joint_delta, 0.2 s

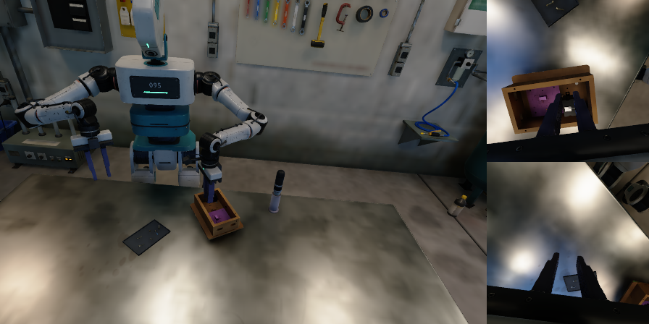R joints 63 48 -57 121 72 -100 39, 434 -186 178, 19 9 -98, -42 91 0, 37. L joints 66 41 -68 94 72 -96 -21, 492 222 101, 1 0 -100, -94 -35 -1, 23. Torso joints 363. Base. Camera 1337 179 855, -81 17 -56, 14 99 9

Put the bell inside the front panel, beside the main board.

L494500498498495507499477 B500500500
